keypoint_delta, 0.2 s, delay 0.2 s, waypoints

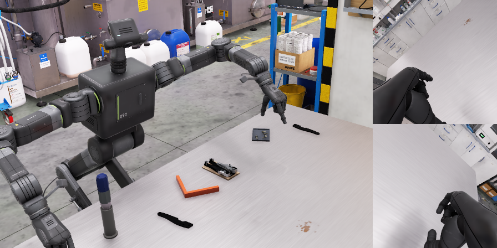R -402 901 1027, 0 100 0, 74 0 -68, 22, tips 17 21 106, 17 72 107, 6 44 74, -10 40 66, -21 39 59. L 315 818 1711, 0 100 -4, -63 3 77, 72, tips 15 12 123, 15 -106 124, 6 -44 74, -10 -40 66, -21 -39 60. Base. Camera 973, -2 44 90, 100 5 0

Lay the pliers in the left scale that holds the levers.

R410538525497499504501500496t500500500i500500500m500500500r500500499l500500500 L518500511497498500503503517t500500500i500500500m500500499r500500500l500501500 B500500500
